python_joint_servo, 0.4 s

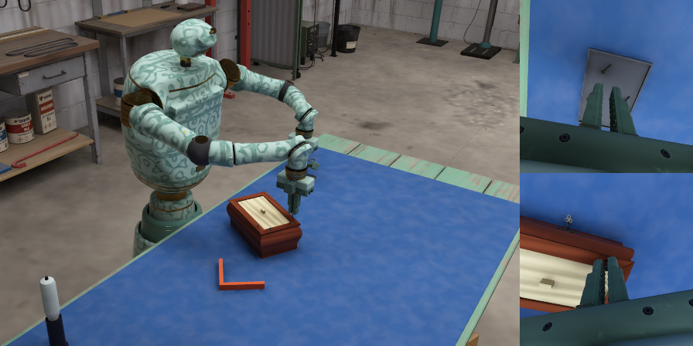R joints 91 13 -78 55 114 -114 -12, 633 -121 128, 0 -2 -100, 100 0 0, 6. L joints 53 62 -53 118 109 -112 1, 418 298 60, -4 -5 -100, 99 10 -4, 11. Torso joints 259. Base. Camera 1428 -1550 1087, -48 75 -45, 83 55 2
right.servo_j([1.595, 0.227, -1.364, 0.959, 1.983, -1.989, -0.207])
right.gripper.move(0.006)
left.servo_j([0.921, 1.080, -0.926, 2.058, 1.894, -1.959, 0.024])
left.gripper.move(0.011)
torso.move(0.259)
base.move(0.000, 0.000, 0.000)

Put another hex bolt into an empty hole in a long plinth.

right.gripper.move(0.000)
left.servo_j([0.823, 1.101, -0.909, 2.055, 1.746, -1.894, -0.243])
